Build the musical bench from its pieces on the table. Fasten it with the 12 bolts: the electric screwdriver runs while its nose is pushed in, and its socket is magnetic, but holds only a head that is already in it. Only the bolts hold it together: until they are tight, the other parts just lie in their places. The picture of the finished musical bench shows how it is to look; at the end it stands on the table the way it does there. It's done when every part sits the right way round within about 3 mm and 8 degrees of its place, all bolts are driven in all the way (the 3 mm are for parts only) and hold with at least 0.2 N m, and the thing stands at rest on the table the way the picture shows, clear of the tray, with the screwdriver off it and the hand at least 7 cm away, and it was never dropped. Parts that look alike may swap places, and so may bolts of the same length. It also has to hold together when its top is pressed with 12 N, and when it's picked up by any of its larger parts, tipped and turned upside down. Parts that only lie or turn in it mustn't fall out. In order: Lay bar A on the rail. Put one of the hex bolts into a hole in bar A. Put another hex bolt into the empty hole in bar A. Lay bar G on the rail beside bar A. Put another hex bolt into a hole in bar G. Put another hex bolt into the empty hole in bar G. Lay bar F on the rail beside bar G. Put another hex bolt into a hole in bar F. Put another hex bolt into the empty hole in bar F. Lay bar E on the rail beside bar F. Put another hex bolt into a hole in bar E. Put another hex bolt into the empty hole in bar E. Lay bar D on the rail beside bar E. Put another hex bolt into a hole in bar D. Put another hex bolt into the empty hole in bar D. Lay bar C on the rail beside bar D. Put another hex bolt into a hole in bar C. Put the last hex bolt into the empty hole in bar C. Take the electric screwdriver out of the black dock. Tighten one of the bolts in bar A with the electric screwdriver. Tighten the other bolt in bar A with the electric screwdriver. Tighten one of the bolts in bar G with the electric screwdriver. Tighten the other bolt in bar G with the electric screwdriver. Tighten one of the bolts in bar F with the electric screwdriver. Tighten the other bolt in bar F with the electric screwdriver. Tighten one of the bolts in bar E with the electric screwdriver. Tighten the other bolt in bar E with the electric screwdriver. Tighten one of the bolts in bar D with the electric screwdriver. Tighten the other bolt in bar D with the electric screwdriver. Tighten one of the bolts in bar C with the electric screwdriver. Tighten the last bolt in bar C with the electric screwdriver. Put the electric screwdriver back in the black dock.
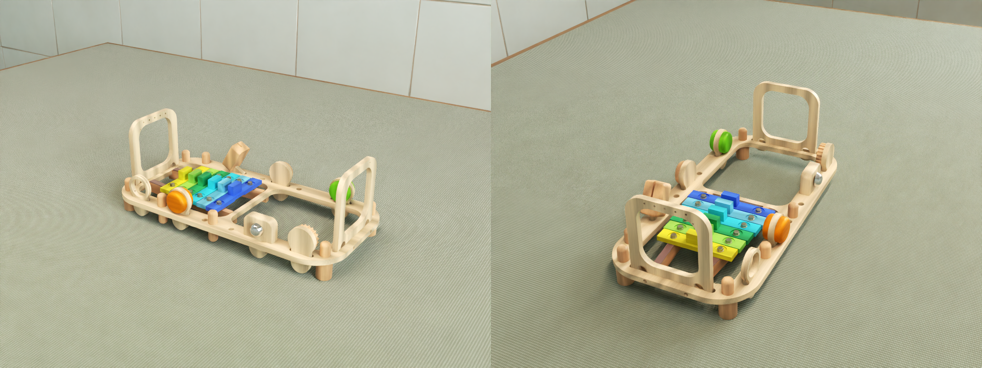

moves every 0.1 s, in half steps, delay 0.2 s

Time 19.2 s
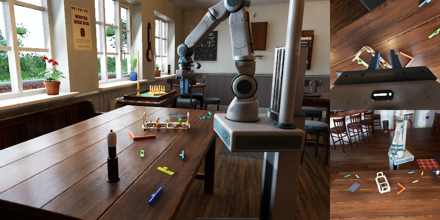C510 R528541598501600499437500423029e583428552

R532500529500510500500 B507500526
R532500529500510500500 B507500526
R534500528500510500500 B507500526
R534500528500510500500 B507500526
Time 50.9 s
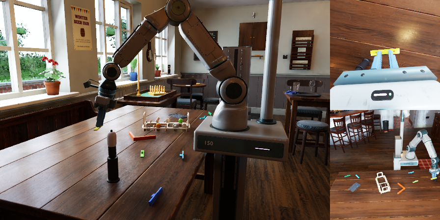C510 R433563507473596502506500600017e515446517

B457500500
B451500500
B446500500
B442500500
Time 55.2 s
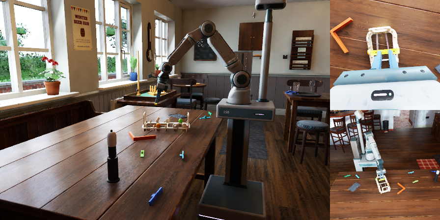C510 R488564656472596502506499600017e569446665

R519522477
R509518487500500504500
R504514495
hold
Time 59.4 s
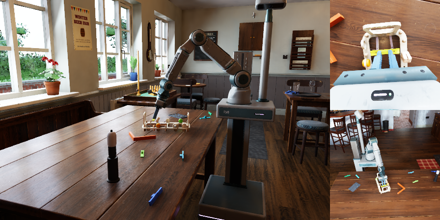C510 R484589653465594502506500600017e553460658

hold
hold
R500500500
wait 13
R498504499
R496508500
R492516499
R489522500
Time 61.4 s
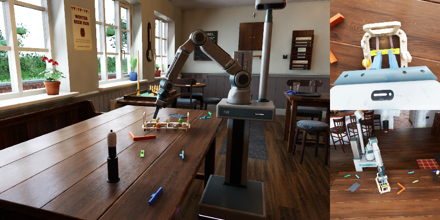C510 R483589653465594502506500600017e552460658

R490526498
R494524500
R496516499
R501510498
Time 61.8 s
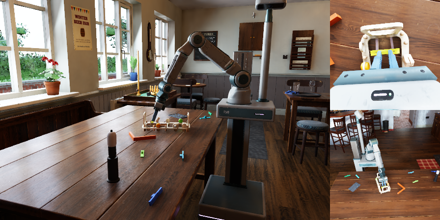C510 R481594653465594502506500600017e549464657

R501506498
R501508498
R500508500
R501508503
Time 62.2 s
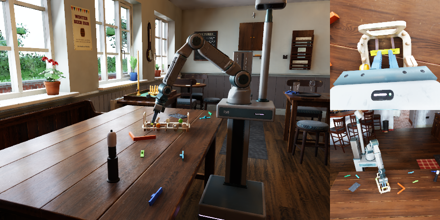C510 R481596653465594502506500600017e548465656

R501506503
R502504501
hold
R500504500500500500500
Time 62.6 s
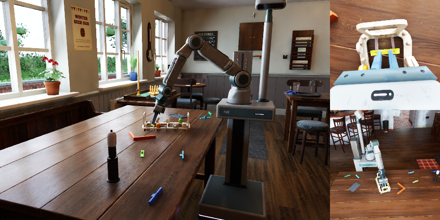C510 R481598653465594502506500600017e548466656

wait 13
R502504501500500500515
R502504501500500500511
R500504500
hold
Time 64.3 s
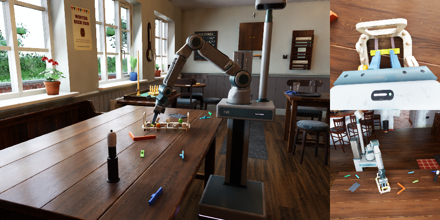C510 R481598653465593502506500600028e548466655

hold
R498488499
R498472499
R511456517501512498500
R527446542501530498500
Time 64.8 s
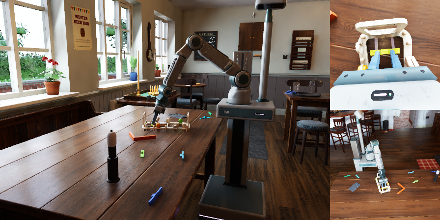C510 R481597653464593502506500600028e549465656

R538450564498546495500
R545462577497554490492
R542476580495558485500e521480519
R536482574493560484497
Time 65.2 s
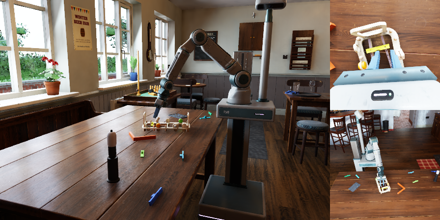C510 R487586663469594510530500595027e556456658

R534486569489558483500
R534490569487558484496
R532492568486558486500
R527494562485558488500
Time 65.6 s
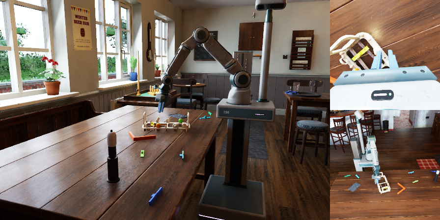C510 R494583676483597514564500577017e558455663

R526496561485558490500
R524498565484558492497
R526498566485558494507
R528496567488558498500
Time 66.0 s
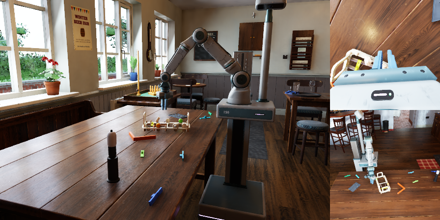C510 R501581692498600506592500538010e559455675

R527496568492560499500
R527498568494560500500
R529502569494560500500
R533502575495562502500
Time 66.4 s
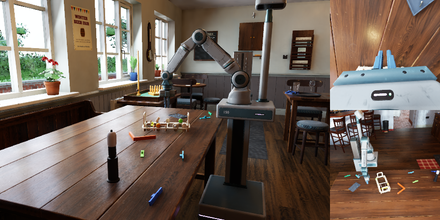C510 R506581704501600499600499501010e560455682

R536502580495562502500e507504531
R536504585497560501500
R534508584497556501500
R535514586497552501500
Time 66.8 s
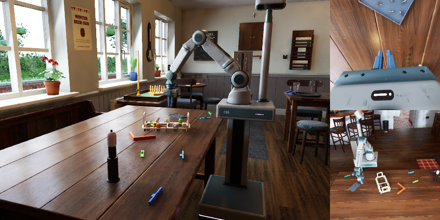C510 R513581720498600495590499456010e562456689

R529524575499542502500
R519532557500530500500
R509532531500518500500
R504524517502510501500
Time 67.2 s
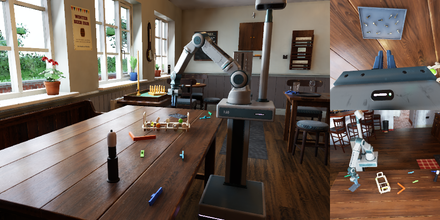C510 R520585739495600494565499424010e562461699

R502514507
R499504502500502500500
hold
hold
